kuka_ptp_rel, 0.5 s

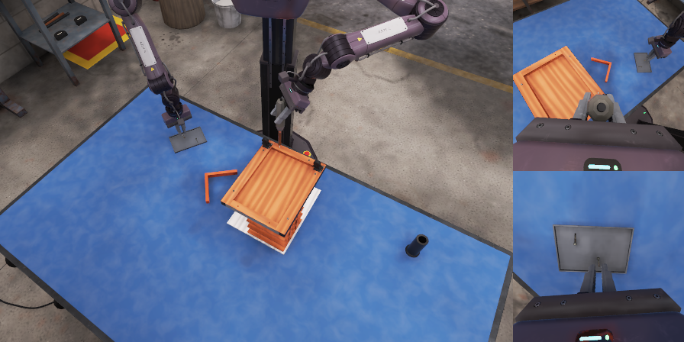R joints 56 55 -121 85 -30 -14 -107, 318 -347 38, -1 0 -100, 70 -71 0, 11. L joints 51 63 -69 124 -49 -15 75, 430 97 341, 29 -51 -81, -86 -50 1, 29. Torso joints 937. Base. Camera 1208 247 1186, -54 -16 -83, -23 97 -4

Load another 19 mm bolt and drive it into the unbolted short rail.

R: PTP_REL {A1 0.00, A2 -0.03, A3 0.01, A4 -0.07, A5 -0.01, A6 0.06, A7 0.00}
L: PTP_REL {A1 -0.43, A2 0.17, A3 -0.10, A4 0.19, A5 0.55, A6 -0.26, A7 -0.34}
L: GRIP(0.1)
